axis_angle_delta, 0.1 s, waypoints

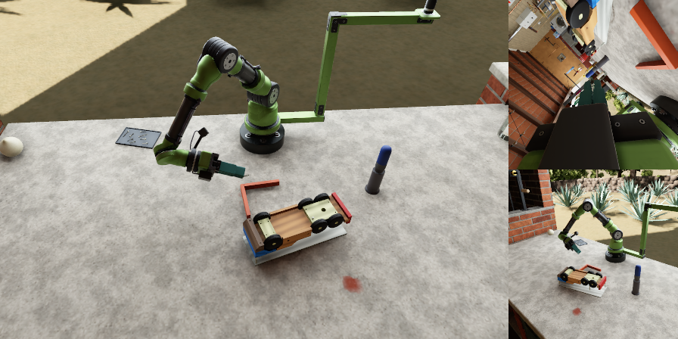R 319 -95 916, 15 95 -26, -52 -15 -84, 6. Camera 1060 -115 1685, -70 6 -71, 7 100 1

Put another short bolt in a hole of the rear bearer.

position: 1.6 4.0 1.2; rotation: -0.10 -0.70 0.71 31.3; gripper: 0.0
